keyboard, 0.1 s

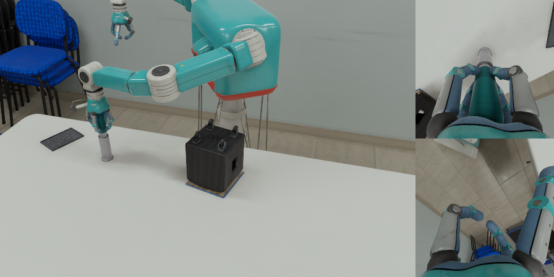R -387 633 1794, -1 100 -1, -99 -1 14, 11, tips 0 -12 111, 97 0 108, 0 13 111, -96 0 108. L -401 790 1293, 0 100 0, -98 1 20, 27, tips 0 20 122, 20 0 123, 0 -20 123, -21 0 122. Base. Camera 1693, -1 55 84, 100 1 0

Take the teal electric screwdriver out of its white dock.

L> r9 x15
